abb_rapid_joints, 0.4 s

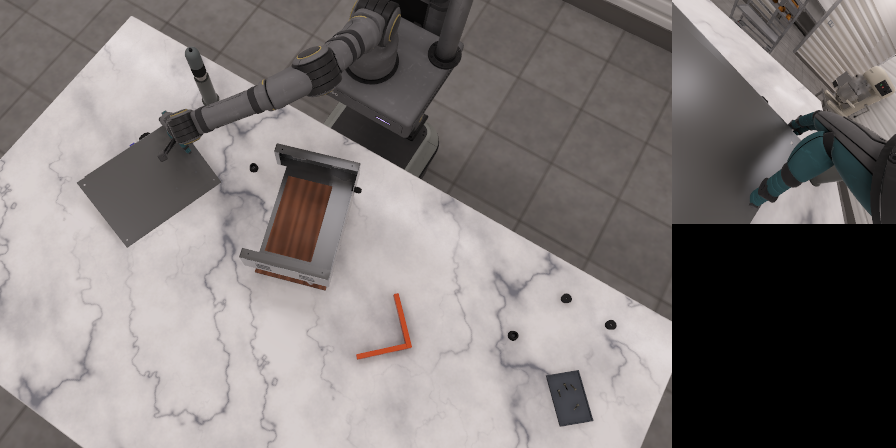R joints -6 65 -54 67 12 59 80, 515 -303 829, 0 -1 -100, -32 -95 0, 81, tips 13 -11 103, 17 92 102, 3 89 105. Torso joints 480. Base. Camera 845 391 2072, -27 -17 -95, -54 84 0
MoveAbsJ [-6.4,64.9,-54.3,66.6,11.9,59.0,80.1], vmax, fine, tool0;
g_MoveTo 80.6;
Set_thumb [12.7,-10.6,103.2];
Set_index [17.3,92.5,102.4];
Set_middle [3.5,89.5,105.2];
Set_torso [480.0];
Set_base [0.0,0.0,0.0];

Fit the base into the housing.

MoveAbsJ [-8.1,68.2,-54.6,59.4,12.9,69.3,89.4], vmax, fine, tool0;
g_MoveTo 71.6;
Set_thumb [12.6,-10.2,103.3];
Set_index [18.2,78.5,106.7];
Set_base [0.0,0.1,0.0];
